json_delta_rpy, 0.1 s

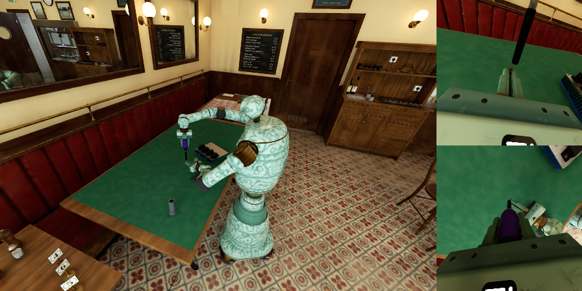R 585 -1 249, 0 0 -100, -87 -50 0, 37. L 573 8 82, 96 -26 -15, -26 -97 0, 4. Base. Camera -81 1052 996, 30 -80 -52, -93 -37 4

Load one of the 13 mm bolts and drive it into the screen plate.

{"right": {"grip": 0.25}, "left": {"position": {"x": 1.0, "y": -1.7, "z": 2.7}, "grip": 0.00}}
